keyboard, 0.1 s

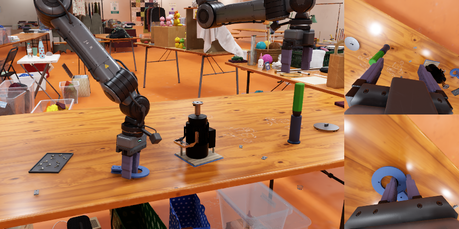R -132 459 919, -10 99 -6, -43 -10 -90, 27. L 407 171 1101, 0 100 0, -83 0 -56, 94. Base. Camera 1236, 0 29 96, 100 1 0

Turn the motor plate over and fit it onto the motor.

R> r3 x27 L> f1 w1 e1
